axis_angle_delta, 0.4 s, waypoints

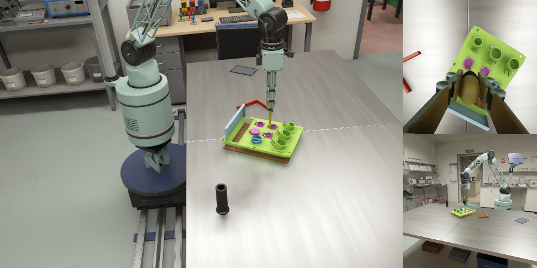R -33 -784 947, 1 0 -100, -88 -47 0, 34. Base. Camera -1257 -1310 1708, 66 49 -57, 55 -83 -9

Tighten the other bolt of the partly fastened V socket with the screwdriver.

position: 0.0 0.0 0.5; rotation: 0.58 0.09 0.81 0.5; gripper: 2.5
base: 0.0 0.0 0.0
